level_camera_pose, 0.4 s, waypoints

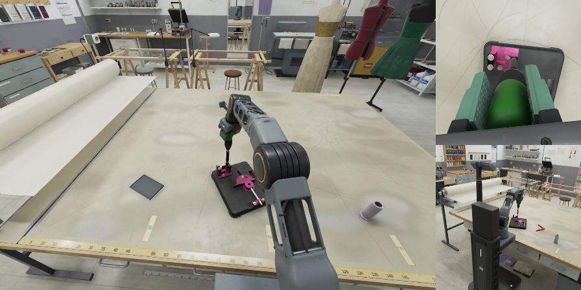R 42 481 650, -20 94 26, 79 0 61, 36. Base. Camera 1502, 0 64 76, 100 0 0
R511620412480594526579500561036 B500500500

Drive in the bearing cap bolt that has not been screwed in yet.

R511622412480594526579500562027
